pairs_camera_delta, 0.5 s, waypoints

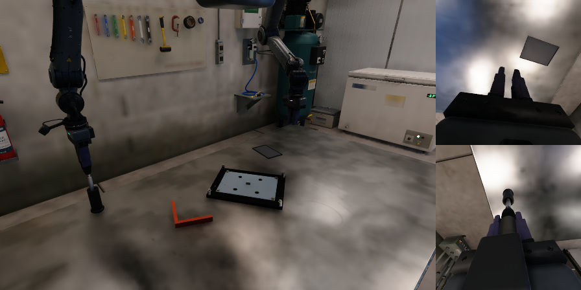R -461 54 881, 1 91 41, 66 30 -69, 32. L 364 -115 1238, 1 91 41, -57 -33 75, 19. Base. Camera 608, -1 -92 -40

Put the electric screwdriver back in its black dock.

R: position x=+0 y=+54 z=+24 rotation rx=-0.1 ry=-0.1 rz=+0.1 grip=-10
